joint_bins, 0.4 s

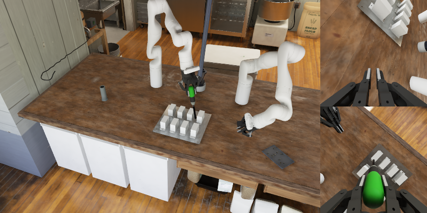R joints 34 24 -12 83 0 58 -3, 448 54 284, 13 23 -96, 67 -74 -9, 34. L joints -35 52 -24 84 -7 75 78, 473 367 104, -31 -52 -80, -78 -34 52, 11. Camera 1689 368 1190, -72 -30 -62, -36 93 -3

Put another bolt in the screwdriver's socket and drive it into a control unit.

113 145 118 97 142 164 199 73 142 119 159 127 119 123 53 26
